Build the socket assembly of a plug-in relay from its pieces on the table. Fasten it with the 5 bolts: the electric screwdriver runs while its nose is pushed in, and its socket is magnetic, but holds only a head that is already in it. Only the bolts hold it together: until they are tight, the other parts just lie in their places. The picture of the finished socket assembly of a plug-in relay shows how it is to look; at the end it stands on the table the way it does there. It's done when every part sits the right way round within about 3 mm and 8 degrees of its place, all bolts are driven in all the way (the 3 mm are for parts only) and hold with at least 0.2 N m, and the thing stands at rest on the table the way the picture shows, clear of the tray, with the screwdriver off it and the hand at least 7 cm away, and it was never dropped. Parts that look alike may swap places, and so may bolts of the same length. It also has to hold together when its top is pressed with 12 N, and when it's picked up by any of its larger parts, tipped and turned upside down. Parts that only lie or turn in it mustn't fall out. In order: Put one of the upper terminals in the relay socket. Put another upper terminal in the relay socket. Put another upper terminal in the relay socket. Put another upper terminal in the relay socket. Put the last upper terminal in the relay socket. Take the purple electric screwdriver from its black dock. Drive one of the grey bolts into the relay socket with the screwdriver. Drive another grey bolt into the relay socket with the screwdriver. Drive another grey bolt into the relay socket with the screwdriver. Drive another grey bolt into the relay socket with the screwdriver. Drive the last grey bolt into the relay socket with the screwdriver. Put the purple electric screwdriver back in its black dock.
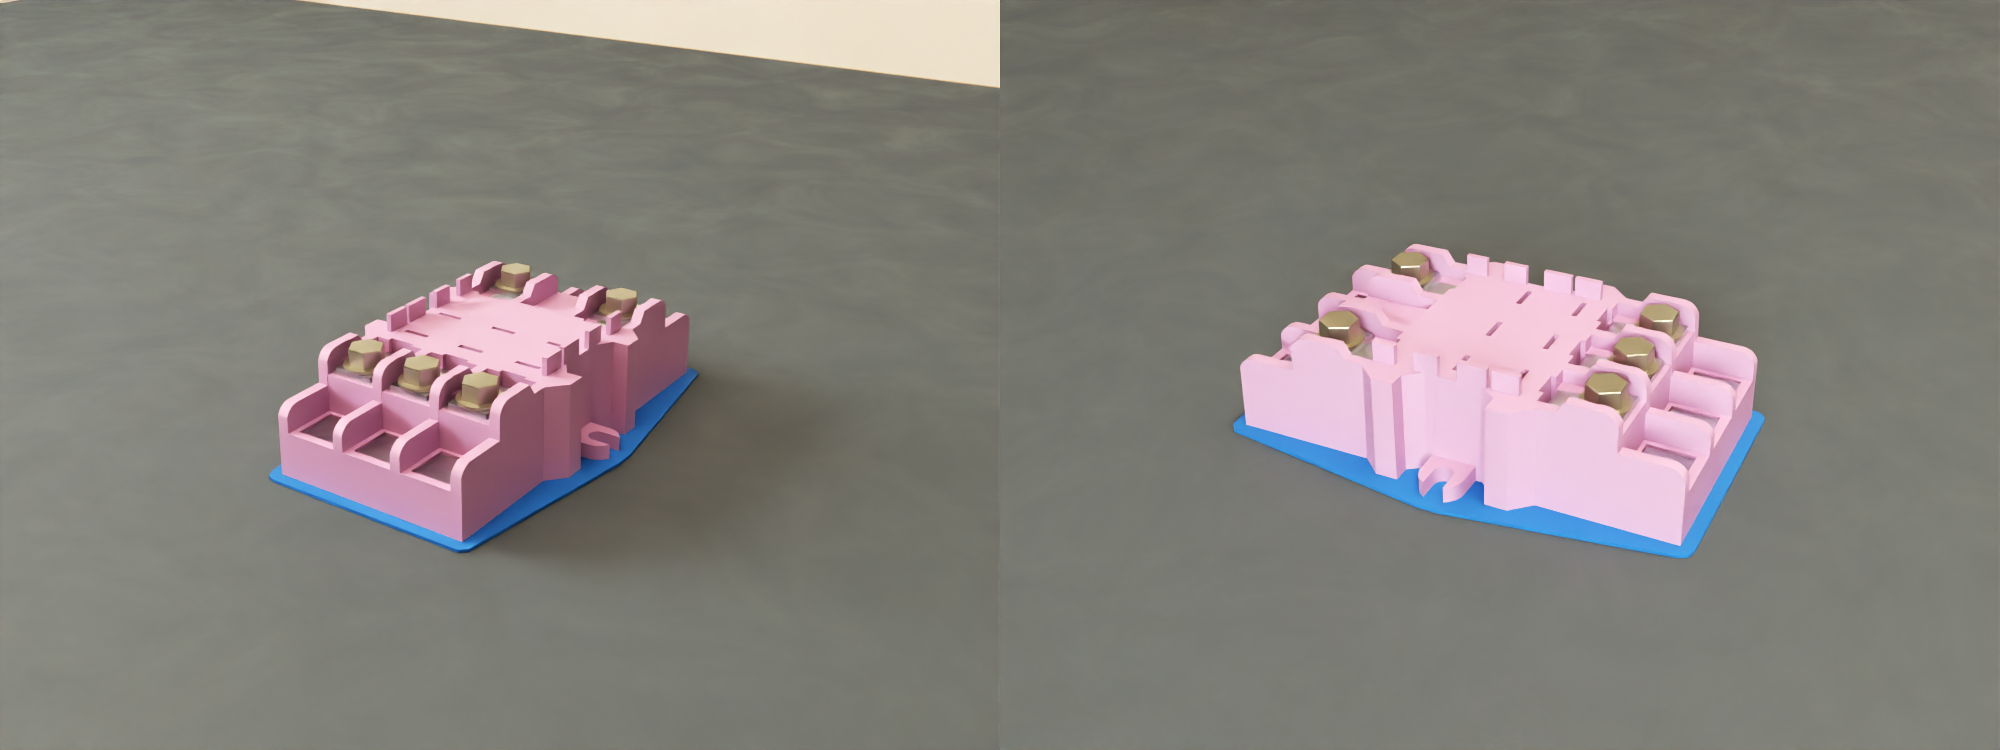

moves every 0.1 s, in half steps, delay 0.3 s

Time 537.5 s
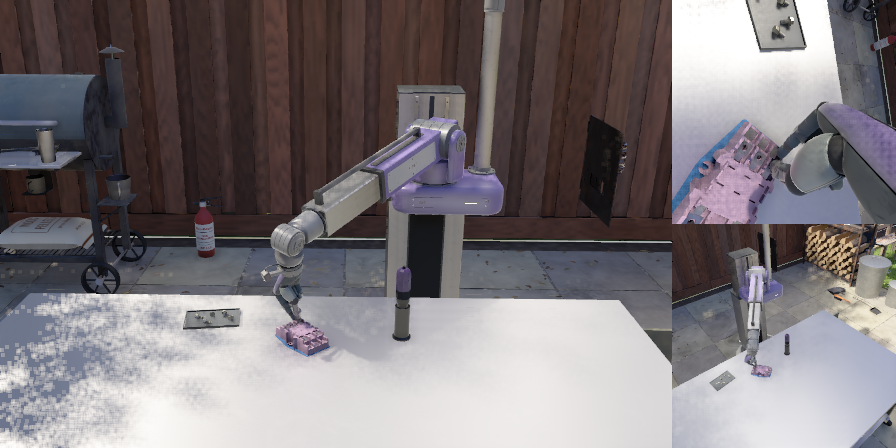C521 R474713636541589481449540576000t516541622i516563622m507533577r492529571l483530564e486652647

R502480502m499503505r500501503l500501502
R503470505i499500500m499502504r500501503l500501502
R505466505i500499500l500501503
R507466507i500498500
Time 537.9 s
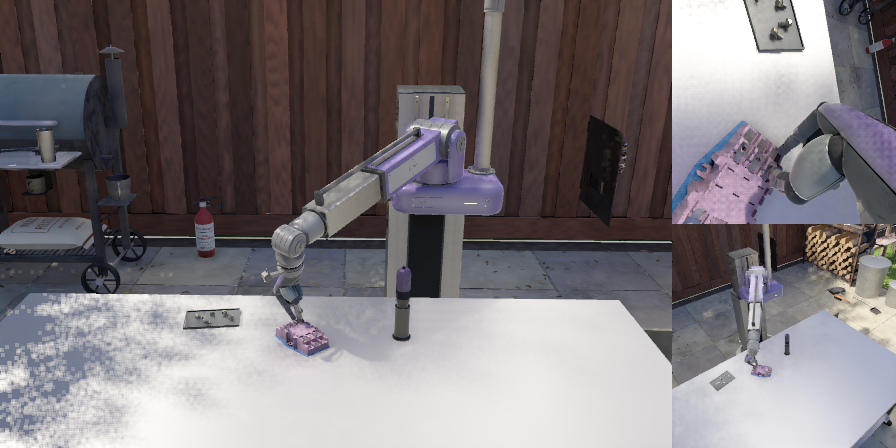C521 R474713636540590482448538576003t515532622i515567623m507534583r491530575l483531567e486652646

R507466505i500497500
R505476505
Ri500498500
hold
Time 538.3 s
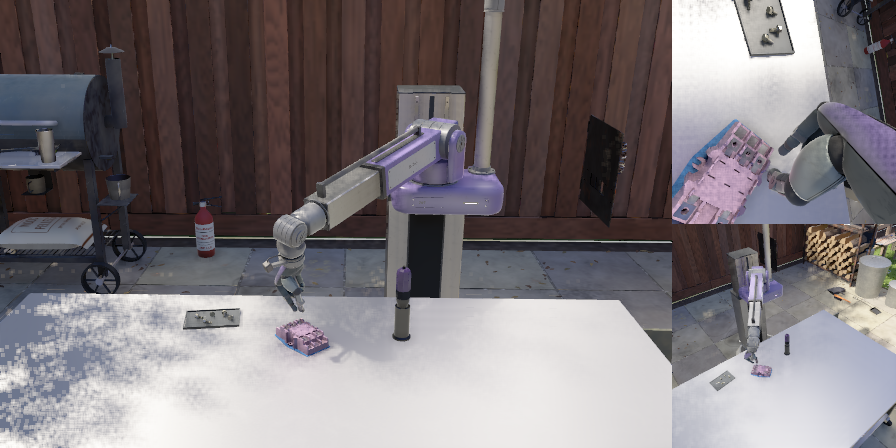C521 R475706637540590482448539576005t515531622i515566623m506536586r491531578l483532570e487647647

R500498500
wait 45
Ri500501500
Rt500495502i500507501m500503506r500500502
Rt500482503i501517501m499514521r499503515l499501507
Rt500472502i503529499m498542535r497527538l495515526
Rt500466499i504528497m498561529r496553541l491541534
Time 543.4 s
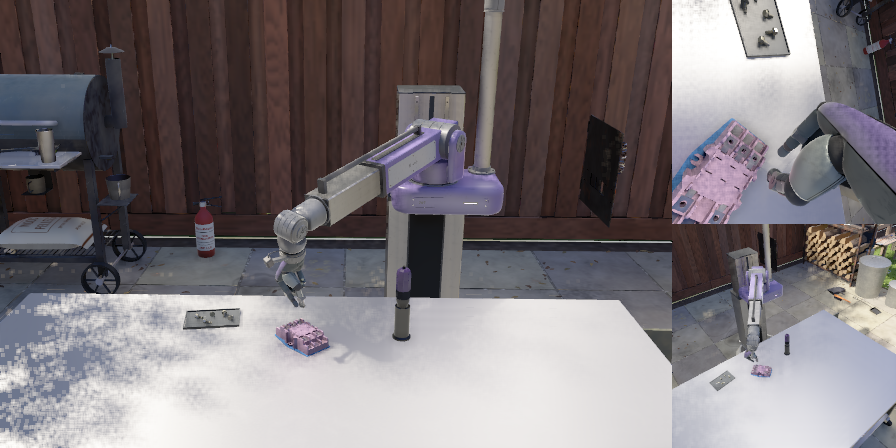C521 R475704637540590482448539576004t515531622i515564623m506536586r491531578l483532570e488644647

Rt500475497i505521496m499552515r498565525l490559522
Rt500485497i503512497r499548506l493553503
Rm500512499r500522498l498528496
Rr500510497l501511496
